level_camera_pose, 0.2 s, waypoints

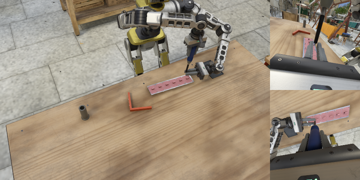R 327 853 904, 0 100 0, -94 0 -35, 32. L 335 1022 905, -98 -1 -18, -18 0 98, 12. Base. Camera 1876, 0 80 60, 100 0 0
R582713476500600500406500465032 L584756476402499482482500598012 B500500500

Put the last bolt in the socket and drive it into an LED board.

R582713476500600500406500465000 L585757477402501481481500598012
